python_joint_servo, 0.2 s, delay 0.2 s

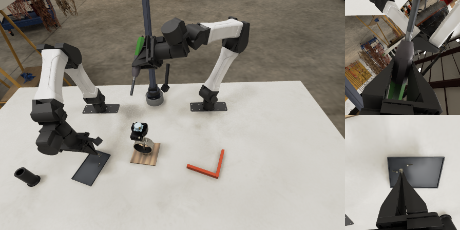R joints 3 10 105 63 81 101, 385 -212 77, 2 15 -99, 99 -13 0, 2. L joints 54 -28 109 32 40 -67, 163 -21 337, -28 -93 -25, 58 -37 73, 30. Camera 752 130 717, -66 -3 -75, 0 100 -3
right.servo_j([0.060, 0.183, 1.834, 1.097, 1.421, 1.766])
right.gripper.move(0.002)
left.servo_j([0.944, -0.483, 1.898, 0.554, 0.696, -1.163])
left.gripper.move(0.030)

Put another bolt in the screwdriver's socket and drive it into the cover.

right.servo_j([0.095, 0.166, 1.809, 1.128, 1.253, 1.619])
right.gripper.move(0.000)
left.gripper.move(0.020)
